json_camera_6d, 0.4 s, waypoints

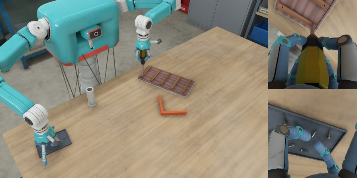R -381 258 1032, 0 73 68, -100 6 -6, 12, tips 0 -13 111, 96 0 109, 0 13 111, -96 0 109. L 50 -177 1299, 1 74 67, 72 47 -52, 26, tips 0 21 120, 21 0 121, 0 -18 120, -19 0 120. Base. Camera 903, 0 -73 -68
{"right": {"position": [-0.381, 0.258, 1.032], "rotation": [0.087, 0.680, -0.728, -0.996, 0.059, -0.064], "gripper": 0.012, "thumb": [0.000, -0.013, 0.111], "index": [0.096, 0.000, 0.109], "middle": [0.000, 0.013, 0.111], "ring": [-0.096, 0.000, 0.109]}, "left": {"position": [0.050, -0.177, 1.299], "rotation": [0.697, -0.486, 0.527, 0.717, 0.467, -0.517], "gripper": 0.026, "thumb": [0.000, 0.021, 0.120], "index": [0.021, 0.000, 0.121], "middle": [0.000, -0.018, 0.120], "ring": [-0.019, 0.000, 0.120]}, "base": [0.000, 0.000, 0.000]}

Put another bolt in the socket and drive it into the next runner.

{"right": {"position": [-0.381, 0.268, 1.038], "rotation": [0.087, 0.679, -0.729, -0.996, 0.059, -0.064], "gripper": 0.012, "thumb": [0.000, -0.013, 0.111], "index": [0.096, 0.000, 0.109], "middle": [0.000, 0.012, 0.111], "ring": [-0.096, 0.000, 0.109]}, "left": {"position": [0.051, -0.174, 1.303], "rotation": [0.698, -0.487, 0.526, 0.716, 0.470, -0.516], "gripper": 0.012, "thumb": [0.001, -0.002, 0.106], "index": [-0.018, 0.003, 0.091], "middle": [0.006, 0.015, 0.095], "ring": [0.014, 0.003, 0.095]}, "base": [0.000, 0.000, 0.000]}
